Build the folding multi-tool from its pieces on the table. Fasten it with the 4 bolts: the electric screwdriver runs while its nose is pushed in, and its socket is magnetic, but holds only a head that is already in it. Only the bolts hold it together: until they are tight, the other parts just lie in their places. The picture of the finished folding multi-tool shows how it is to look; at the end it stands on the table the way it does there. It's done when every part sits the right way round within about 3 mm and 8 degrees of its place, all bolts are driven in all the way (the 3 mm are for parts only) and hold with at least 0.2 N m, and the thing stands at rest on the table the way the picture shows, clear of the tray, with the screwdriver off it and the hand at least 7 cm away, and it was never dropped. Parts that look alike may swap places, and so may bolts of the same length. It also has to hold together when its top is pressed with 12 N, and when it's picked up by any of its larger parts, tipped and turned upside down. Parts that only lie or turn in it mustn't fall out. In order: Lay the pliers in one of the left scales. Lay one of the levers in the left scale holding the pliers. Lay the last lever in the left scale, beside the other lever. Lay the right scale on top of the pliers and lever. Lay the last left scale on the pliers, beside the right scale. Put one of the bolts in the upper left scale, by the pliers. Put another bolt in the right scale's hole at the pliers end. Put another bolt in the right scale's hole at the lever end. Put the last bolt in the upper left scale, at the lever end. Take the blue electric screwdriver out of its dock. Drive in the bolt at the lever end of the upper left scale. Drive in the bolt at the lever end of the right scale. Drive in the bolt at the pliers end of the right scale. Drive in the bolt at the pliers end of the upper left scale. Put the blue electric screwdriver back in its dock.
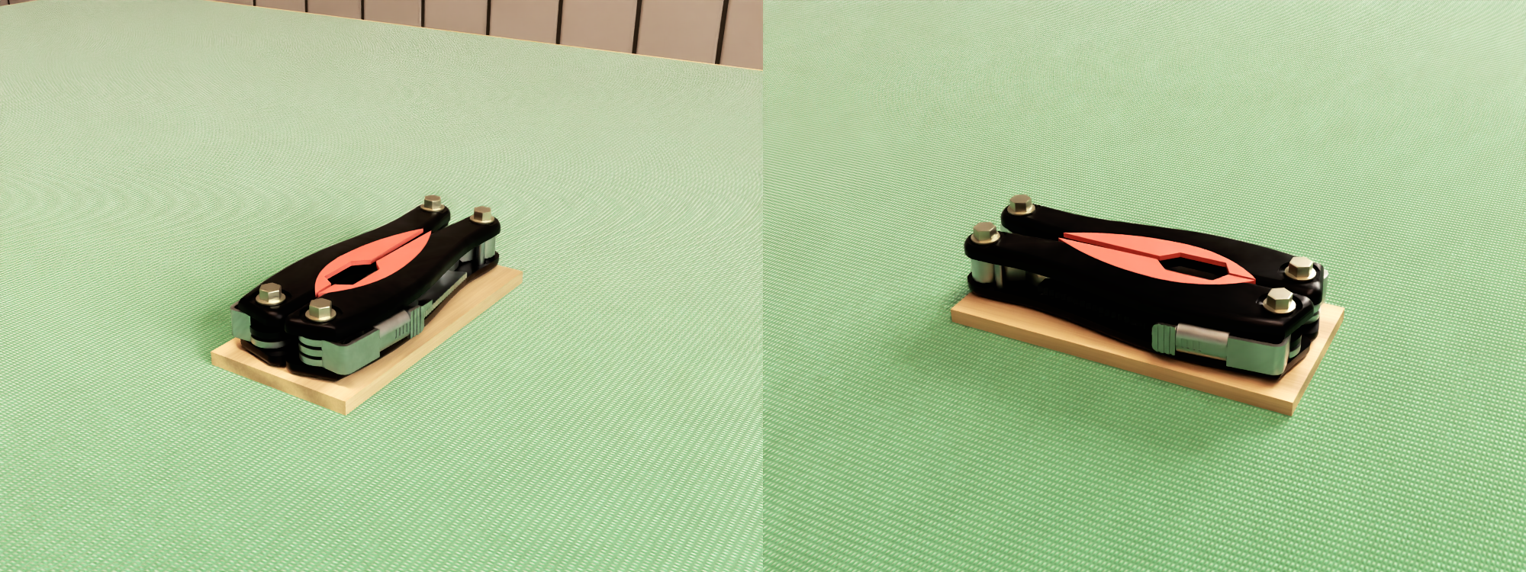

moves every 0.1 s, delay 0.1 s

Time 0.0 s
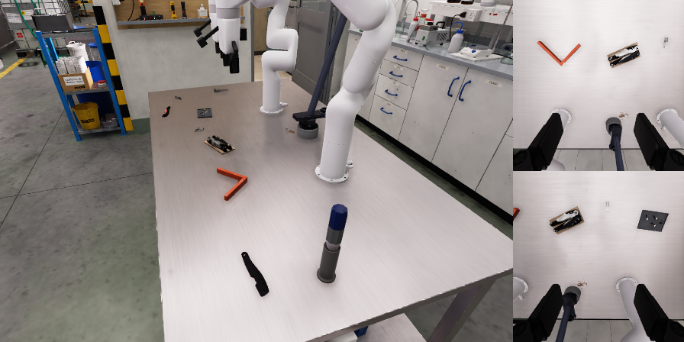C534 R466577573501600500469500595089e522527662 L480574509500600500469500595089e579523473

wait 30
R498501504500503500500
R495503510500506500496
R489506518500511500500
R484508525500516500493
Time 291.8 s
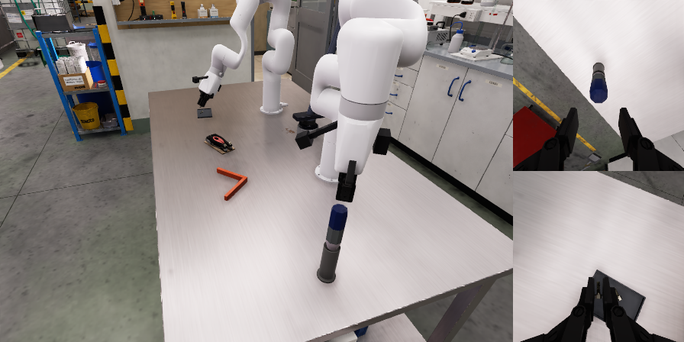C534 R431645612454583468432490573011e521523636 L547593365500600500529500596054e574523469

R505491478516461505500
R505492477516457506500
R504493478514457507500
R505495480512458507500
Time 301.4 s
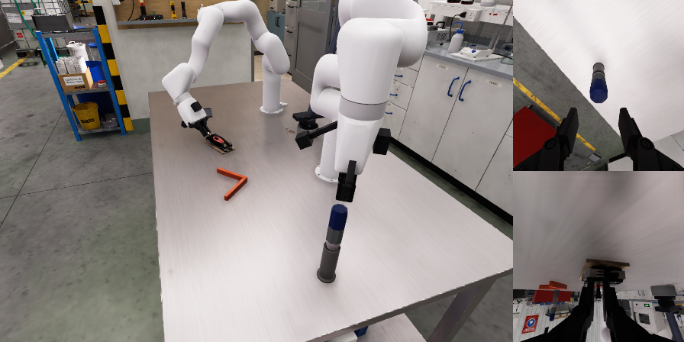C534 R446653545556574462556500583011e480540614 L547593365500600500529500596054e574523469

R499499500
R499500499
hold
hold
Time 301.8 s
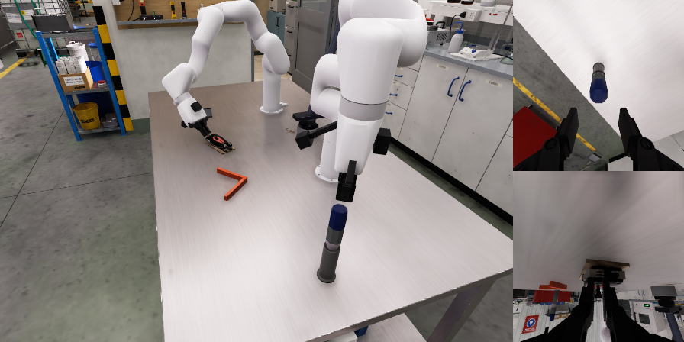C534 R445653545556574462556500583011e480540614 L547593365500600500529500596054e574523469

hold
hold
Re493501513
hold
hold
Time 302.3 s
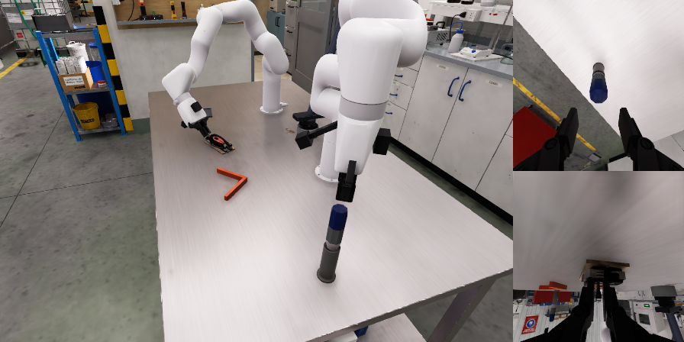C534 R445653545556574462556500583011e479540616 L547593365500600500529500596054e574523469

R500501500
R500503501
R500503501
R500502500
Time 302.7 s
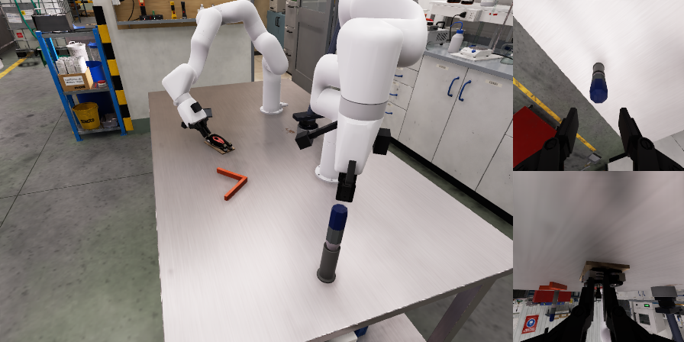C534 R445654545556574462556500583011e478541617 L547593365500600500529500596054e574523469

hold
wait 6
R500500500500500500514
R500500500500500500506
hold
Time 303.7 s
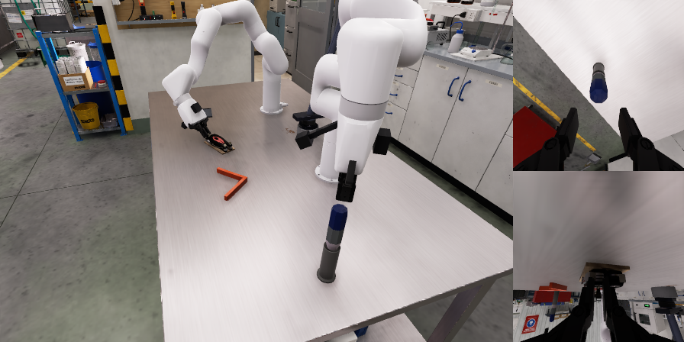C534 R445654545556574462556500583011e477541617 L547593365500600500529500596054e574523469

hold
hold
R499500500
R499498500
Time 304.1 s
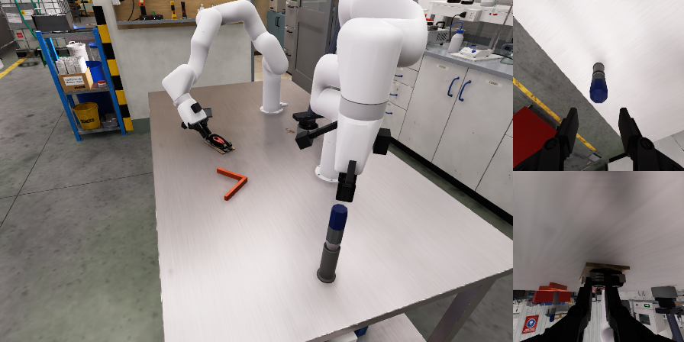C534 R445654545556574462556500583017e477541617 L547593365500600500529500596054e574523469

R498496501
R497494502
R496491503
R496488503500500500504
